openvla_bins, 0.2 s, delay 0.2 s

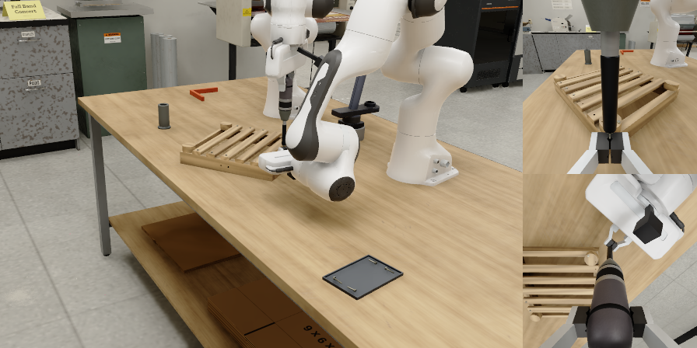R 64 -235 1499, -2 92 38, -40 34 -85, 35. L 64 -63 1561, -44 -35 83, 90 -15 41, 2. Camera 658, 3 -92 -38

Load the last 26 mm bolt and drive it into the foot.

128 126 127 128 128 128 0 128 128 128 128 128 128 0
